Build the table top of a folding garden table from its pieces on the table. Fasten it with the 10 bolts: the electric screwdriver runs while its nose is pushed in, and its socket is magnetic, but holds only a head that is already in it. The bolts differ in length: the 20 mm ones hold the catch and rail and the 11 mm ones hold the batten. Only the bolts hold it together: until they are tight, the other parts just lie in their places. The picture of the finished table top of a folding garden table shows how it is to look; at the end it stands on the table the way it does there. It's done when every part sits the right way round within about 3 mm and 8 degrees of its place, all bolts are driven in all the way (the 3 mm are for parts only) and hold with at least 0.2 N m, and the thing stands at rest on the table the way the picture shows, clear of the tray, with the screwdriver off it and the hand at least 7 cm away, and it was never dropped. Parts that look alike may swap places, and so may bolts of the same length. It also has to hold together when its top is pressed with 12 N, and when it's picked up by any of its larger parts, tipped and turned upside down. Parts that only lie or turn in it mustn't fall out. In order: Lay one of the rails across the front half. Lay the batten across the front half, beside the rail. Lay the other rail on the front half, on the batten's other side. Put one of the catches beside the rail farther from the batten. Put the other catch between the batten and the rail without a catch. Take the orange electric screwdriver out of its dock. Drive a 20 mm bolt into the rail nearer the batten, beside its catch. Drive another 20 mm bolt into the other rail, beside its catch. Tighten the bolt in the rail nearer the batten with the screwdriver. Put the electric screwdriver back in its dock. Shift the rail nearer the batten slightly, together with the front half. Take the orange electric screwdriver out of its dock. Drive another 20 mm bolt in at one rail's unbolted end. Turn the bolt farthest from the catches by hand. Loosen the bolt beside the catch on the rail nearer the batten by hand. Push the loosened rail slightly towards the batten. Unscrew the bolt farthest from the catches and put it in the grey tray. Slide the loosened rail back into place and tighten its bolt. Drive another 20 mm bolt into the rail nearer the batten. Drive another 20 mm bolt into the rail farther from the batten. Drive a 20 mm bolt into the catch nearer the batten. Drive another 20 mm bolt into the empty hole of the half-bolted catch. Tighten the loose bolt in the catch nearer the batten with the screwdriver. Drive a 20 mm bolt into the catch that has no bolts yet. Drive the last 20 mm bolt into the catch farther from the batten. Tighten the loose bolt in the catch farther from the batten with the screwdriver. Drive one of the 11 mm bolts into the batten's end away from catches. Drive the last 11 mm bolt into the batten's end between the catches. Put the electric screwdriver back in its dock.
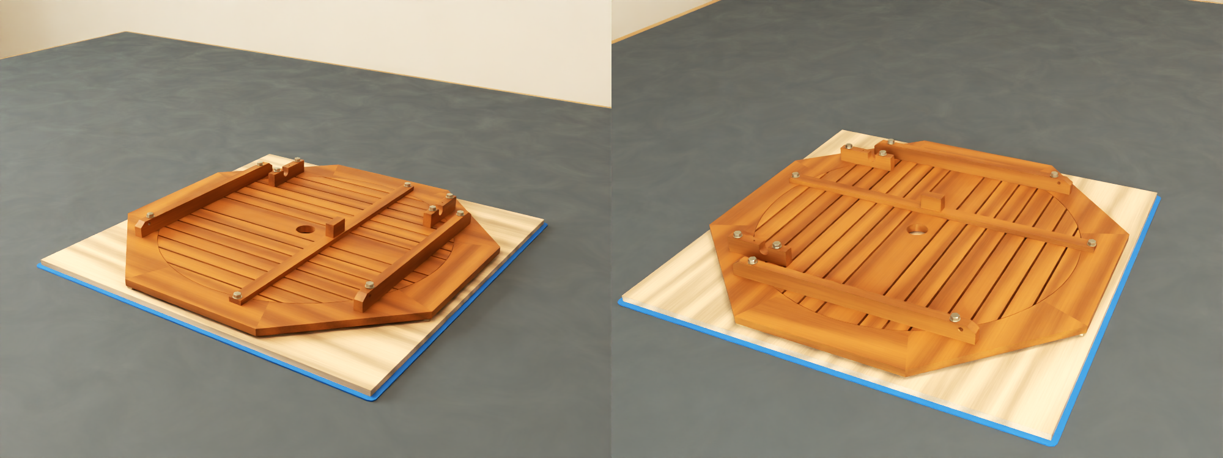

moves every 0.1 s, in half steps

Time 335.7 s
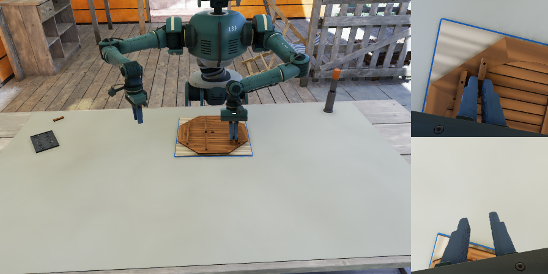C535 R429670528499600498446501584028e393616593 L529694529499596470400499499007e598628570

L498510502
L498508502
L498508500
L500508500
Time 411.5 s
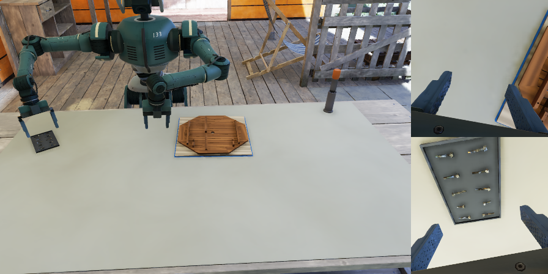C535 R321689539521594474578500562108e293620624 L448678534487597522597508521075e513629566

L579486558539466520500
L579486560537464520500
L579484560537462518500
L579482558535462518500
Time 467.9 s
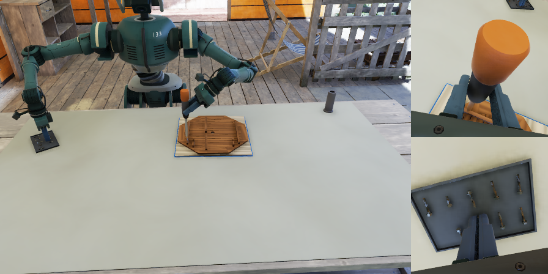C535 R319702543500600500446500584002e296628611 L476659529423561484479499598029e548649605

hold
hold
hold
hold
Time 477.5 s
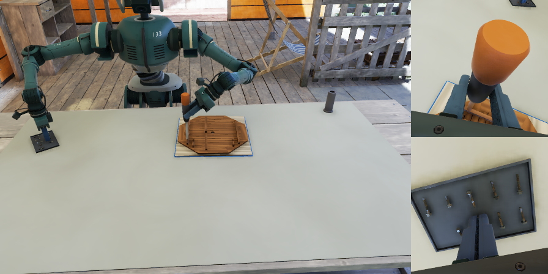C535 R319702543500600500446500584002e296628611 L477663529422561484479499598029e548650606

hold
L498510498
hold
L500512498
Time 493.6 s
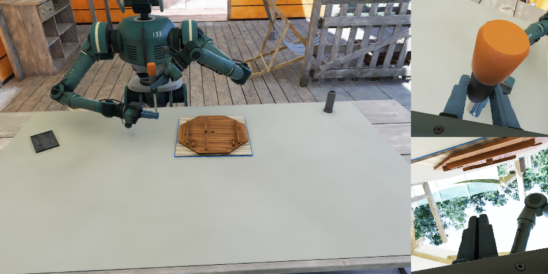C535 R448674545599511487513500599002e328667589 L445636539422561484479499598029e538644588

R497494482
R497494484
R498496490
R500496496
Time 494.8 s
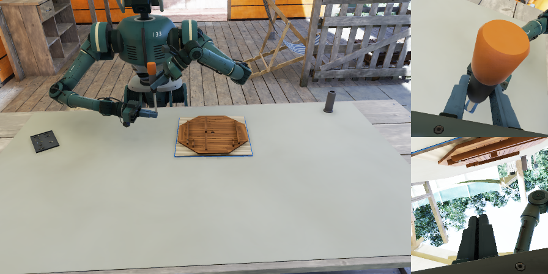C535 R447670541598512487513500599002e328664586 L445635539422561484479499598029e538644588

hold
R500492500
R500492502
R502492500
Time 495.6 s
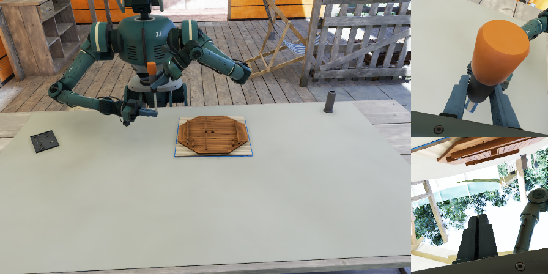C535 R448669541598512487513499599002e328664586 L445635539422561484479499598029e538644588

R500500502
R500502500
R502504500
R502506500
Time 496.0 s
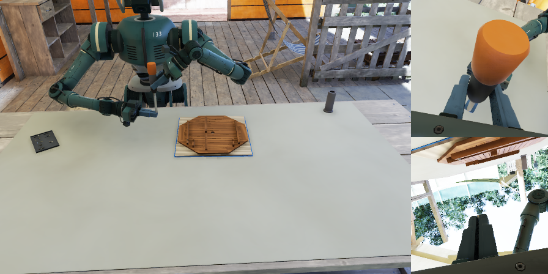C535 R448670541599511487513500599002e328665586 L445635539422561484479499598029e538644588

hold
hold
R500502502
hold
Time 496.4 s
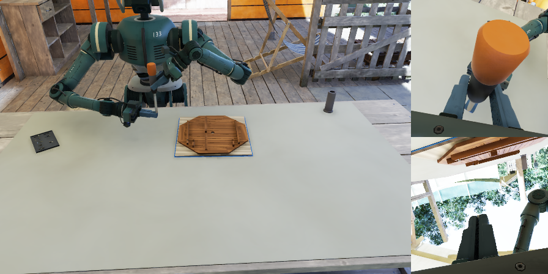C535 R448670541599511487513500599002e328665586 L445636539423561484479499598029e538644588

Re513530521
R500500500
hold
hold
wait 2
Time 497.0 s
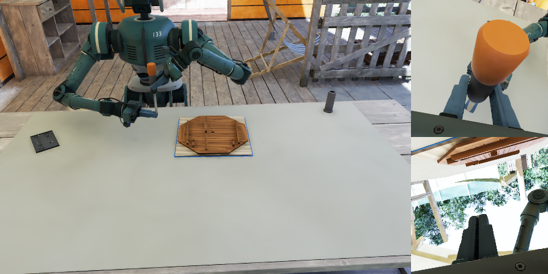C535 R448670541599511487513500599002e330669589 L445636539423561484479499598029e538644588

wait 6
R500502500500500500514
R500502500500500500510
hold
hold
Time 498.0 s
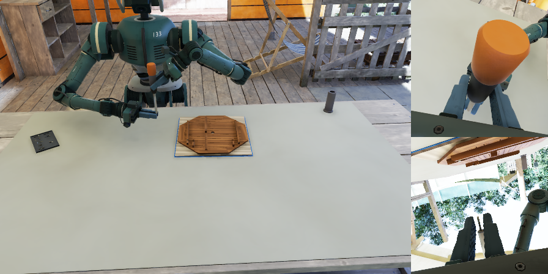C535 R448671541599511487513500599012e330669589 L445636539422561484479499598029e538644588

hold
R492498502
R482498503
R466498504500500504500
R450500506502498508503
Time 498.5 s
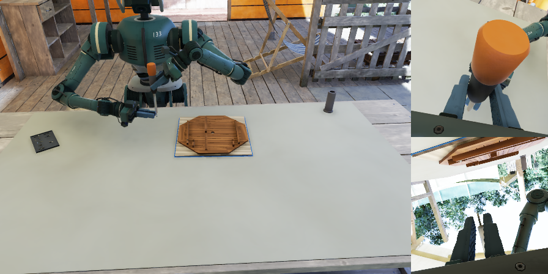C535 R444670542598512487513500599012e327668591 L445636539422561484479499598029e538644588

R432500503501494514500
R418504498501492522495
R412506496501490528500 L508502508500504500500
R410508492500488532500 L519508517500508500500
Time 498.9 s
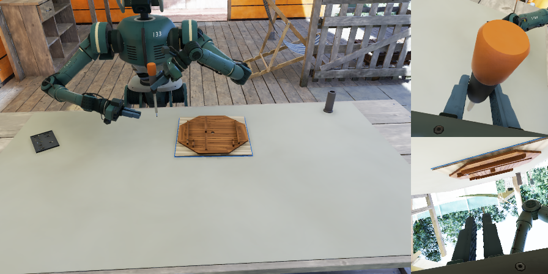C535 R426671542596527492508501600010e316659594 L445636540422561485480499598029e539644588

R406510489500488534500 L534514532500516500500
R404512489498488534500 L548518544500522500500
R402514491496486534500 L557518553500526500500
R402516489496486536500 L563518557500530500500
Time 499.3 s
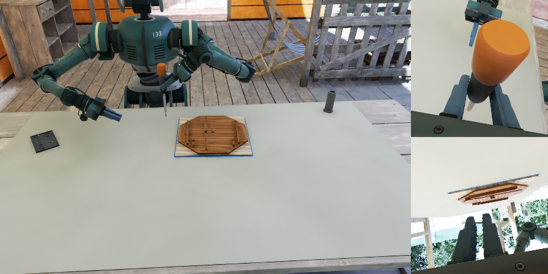C535 R405674540586551500498503600010e308648596 L455640549421561496495499600029e545645598

R399516487494486536500 L565520557500532500500
R397516487494486536500 L565524555500532500500
R397518487492488536500 L561534553500532500500
R401518485490488534500 L554544547500530500500
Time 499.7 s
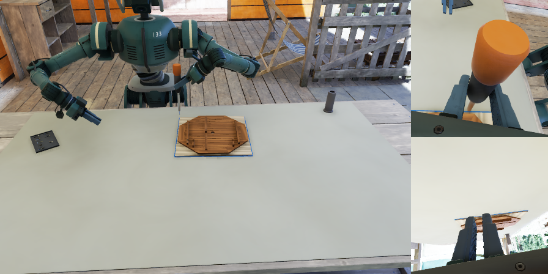C535 R383677537570572505488506599010e304640597 L468645561422561514518500598029e552645610

R403518483490486534500 L538548534502522500500
R401518483488486533500 L523544521502516500500
R401518483488486533500e490474508 L511532511
R399518483486486533500 L504518504
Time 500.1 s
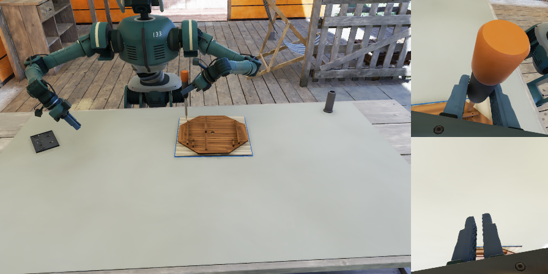C535 R361681533549587504476509597010e302635599 L474654566424560524530499595029e554646615

R399518481484486531500
R399522481484486531500
R399524479482486531500
R401524479482486531500
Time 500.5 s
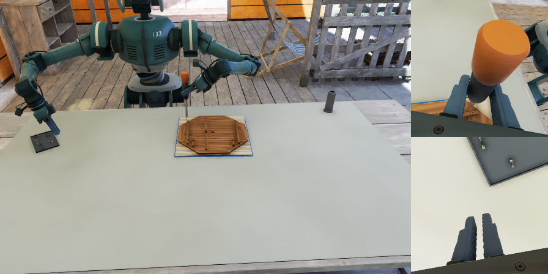C535 R338685529528596497463513592010e300632601 L474655566424560524530499595029e554646616

R409530482483486529500
R423536484483486525500
R444538489487490519500
R468536494491494512500
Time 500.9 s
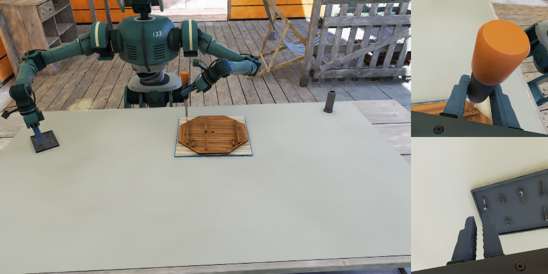C535 R321693525510599488451516586010e299632605 L474655566424560524530499595029e554646615

R486528497496498506500
R496516498
hold
R500502500
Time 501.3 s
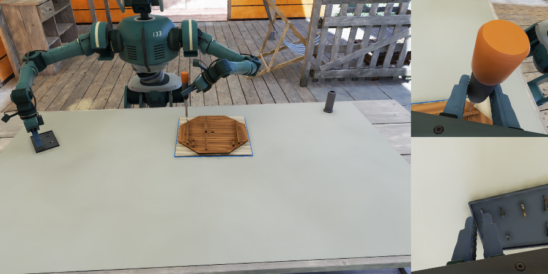C535 R320697525508599486450516585010e299633605 L474655566424560524530499595029e554646615

hold
hold
hold
hold
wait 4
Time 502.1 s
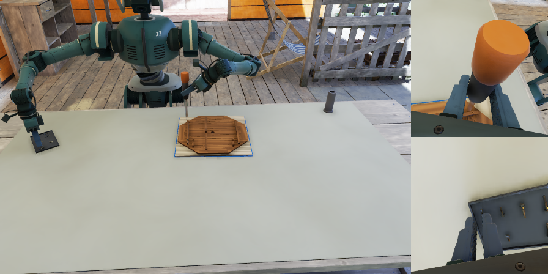C535 R319697525508599486450516585010e299633605 L474655566424560524530499595029e554646615

hold
hold
hold
hold
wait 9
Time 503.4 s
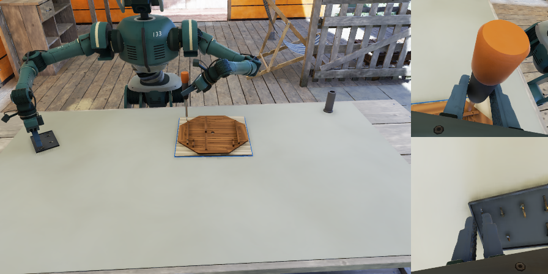C535 R319697525508599486450516585010e299633605 L474655566424560524530499595029e554646615

hold
hold
hold
hold
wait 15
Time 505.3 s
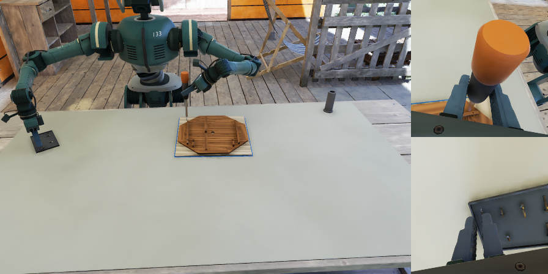C535 R319697525508599486450516585010e299633605 L474655566424560524530499595029e554646615

hold
hold
hold
hold
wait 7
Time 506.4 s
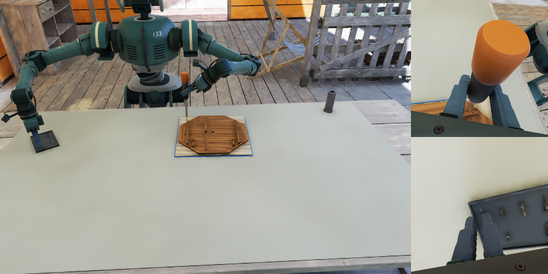C535 R319697525508599486450516585010e299633605 L474655566424560524530499595029e554646615

hold
hold
hold
hold
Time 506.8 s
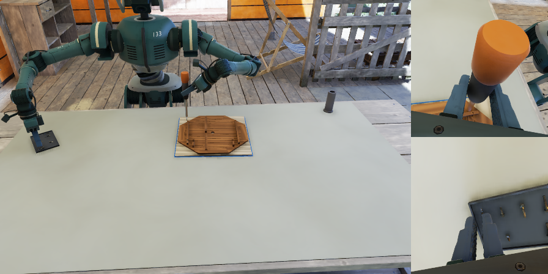C535 R319697525508599486450516585010e299633605 L474655566424560524530499595029e554646615

hold
hold
hold
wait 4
R500502500500498500500 L500500502
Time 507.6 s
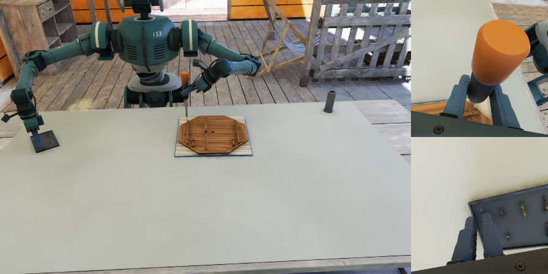C535 R319697525508599486450516585010e299633605 L474655566424560524530499595029e554646615

R500504500500496500500 L502502504
R500508500500496500500 L504502508
R498510500500496500500 L504502510
R498510500502494500500 L504504510
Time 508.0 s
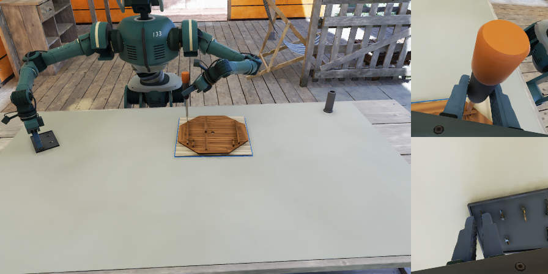C535 R319699525508599487447516583010e299633605 L475656568424560524530499595029e554645617

R498510500 L504504508500502500500
R500508500500496500500 L502504508
R500508502 L502504504
R500508502 L502504502
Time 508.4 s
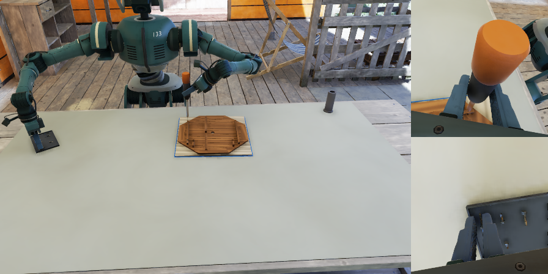C535 R319701525509599487445516582010e299634604 L475657569424560525531499595029e555644619

R498508500
R498508500
R500508500
R500508500
R500500500
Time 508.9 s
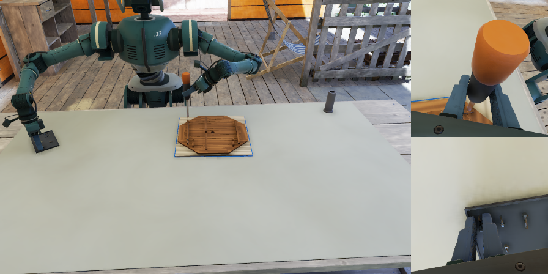C535 R319702525509599487445515582010e299634604 L475658569424560525530499595029e555644619

hold
hold
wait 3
R498500502
R496500504
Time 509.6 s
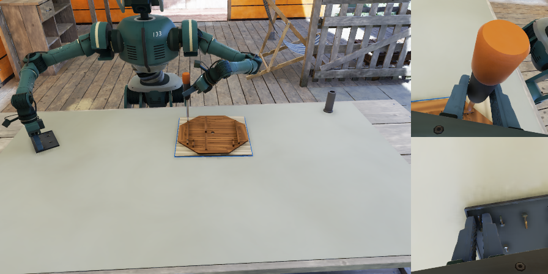C535 R319702525509599487445515582010e299634604 L475658569424560525530499595029e555644619

R496500506
R496500506502500502500
R498502502508500504500
R500502500514500509500
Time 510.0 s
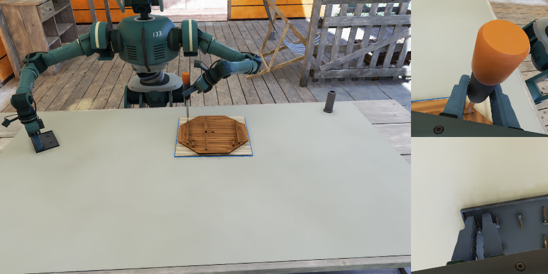C535 R318702526506599491445511583010e300634604 L475658569424560525530499595029e555644619

R500502500515500511500
R502502500513500511500
R500502500508500506500
R500500500504500502490
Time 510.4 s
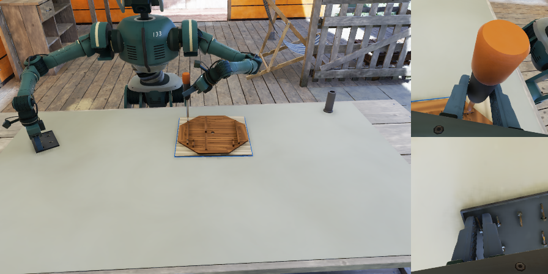C535 R318702526500600499444501583009e302636599 L475658569424560525530499595029e555644619

hold
hold
hold
hold
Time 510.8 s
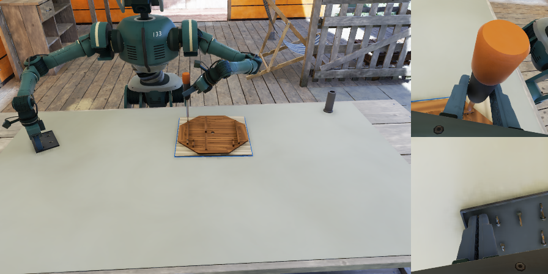C535 R318702526500600500444500583002e302636598 L475658569424560525530499595029e555644619

hold
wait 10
L500500500
L500504500
L500506500
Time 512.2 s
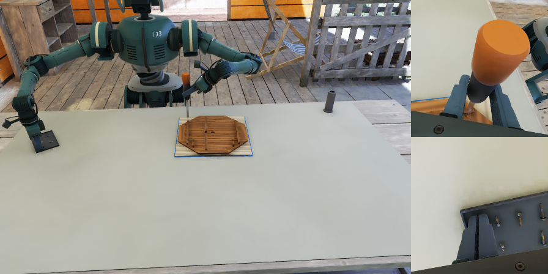C535 R318702526500600500444500583002e302636598 L475658569424560525530499595029e555644619

L500506500
L500508500
L500508500
L500508500
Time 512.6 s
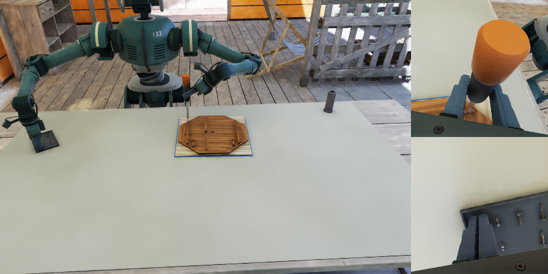C535 R318702526500600500444500583002e302636598 L475660569424560525530499595029e555645620

L500508500
L500508500
L500508500
L500508500
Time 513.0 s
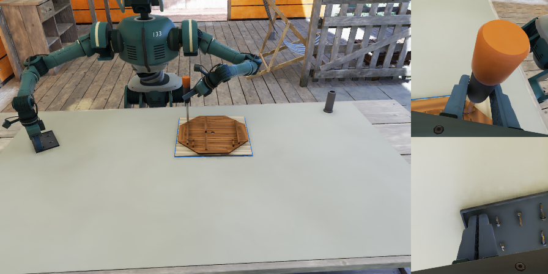C535 R318702526500600500444500583002e302636598 L475662569424560525530499595029e555645620

L500508500
L500498500
hold
hold
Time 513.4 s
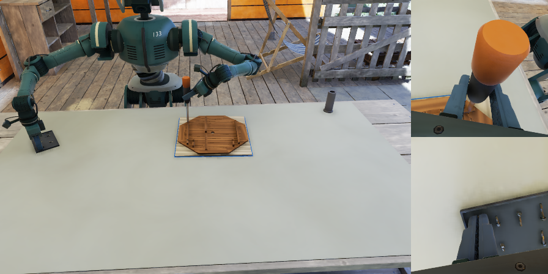C535 R318702526500600500444500583002e302636598 L475662569424560525530499595029e555646620

hold
hold
hold
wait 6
L500502500
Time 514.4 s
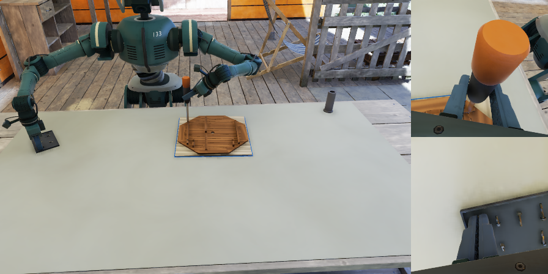C535 R318702526500600500444500583002e302636598 L475662569424560525530499595029e555646620

L500504500
L500508500
L500510500
hold
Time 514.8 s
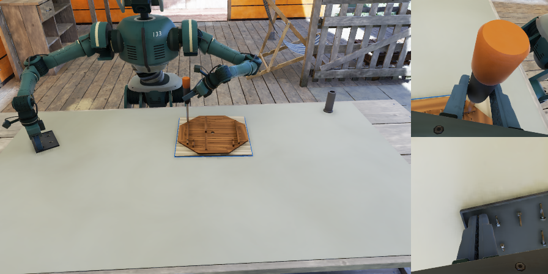C535 R318702526500600500444500583002e302636598 L475663569424560525530499595029e555646620

hold
hold
L500506500
L500508500
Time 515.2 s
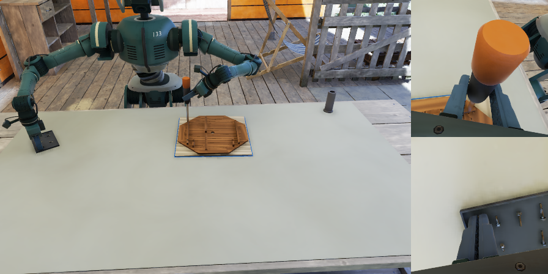C535 R318702526500600500444500583002e302636598 L475663569424560525530499595029e555646620

hold
hold
hold
hold
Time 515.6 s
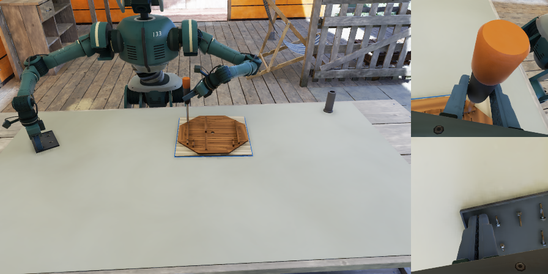C535 R318702526500600500444500583002e302636598 L475663569424560525530499595029e555646620

hold
L500508500
hold
hold
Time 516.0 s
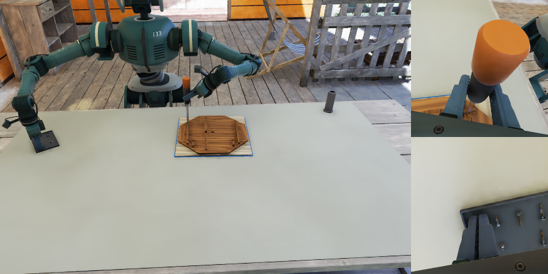C535 R318702526500600500444500583002e302636598 L475663569424560525530499595029e555646620

hold
hold
hold
hold
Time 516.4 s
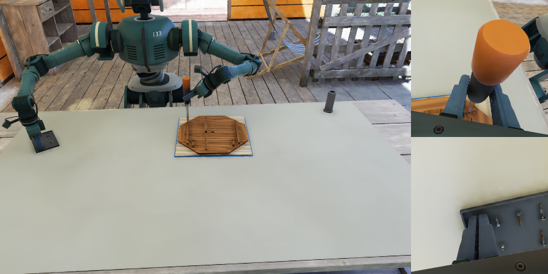C535 R318702526500600500444500583002e302636598 L475663569424560525530499595029e555646620

L500508500
hold
hold
hold
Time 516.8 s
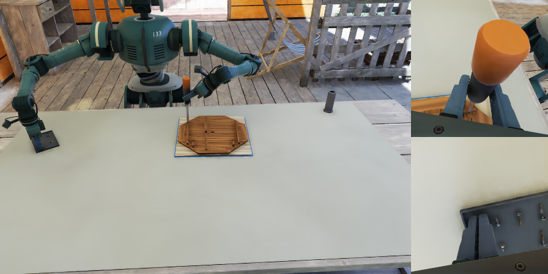C535 R318702526500600500444500583002e302636598 L475663569424560525530499595029e555646620

hold
hold
hold
hold
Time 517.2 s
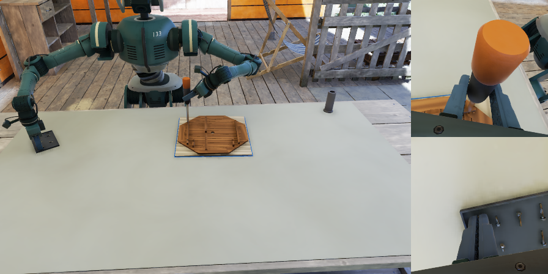C535 R318702526500600500444500583002e302636598 L475663569424560525530499595029e555646620

hold
hold
hold
hold
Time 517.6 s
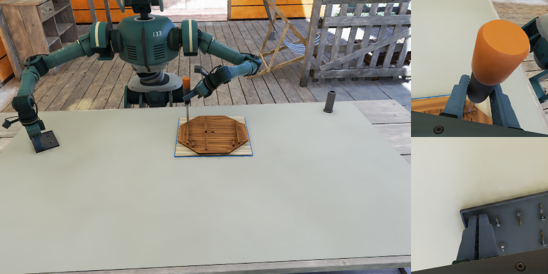C535 R318702526500600500444500583002e302636598 L475663569424560525530499595029e555646620

hold
hold
hold
hold
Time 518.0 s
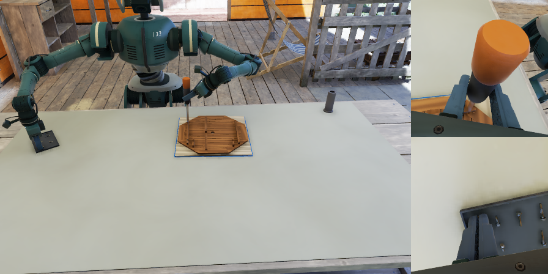C535 R318702526500600500444500583002e302636598 L475663569424560525530499595029e555646620

hold
hold
hold
hold
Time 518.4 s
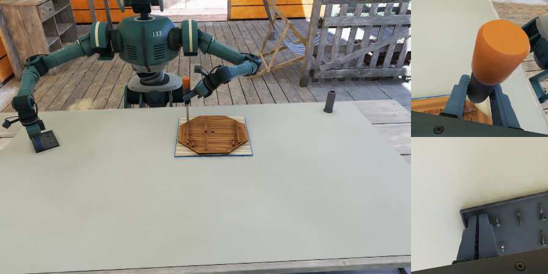C535 R318702526500600500444500583002e302636598 L475663569424560525530499595029e555646620

L500510502
hold
L500508500
hold
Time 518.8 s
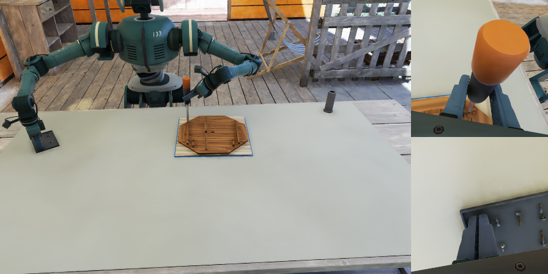C535 R318702526500600500444500583002e302636598 L475663569424560525530500595029e555646620

hold
hold
hold
hold
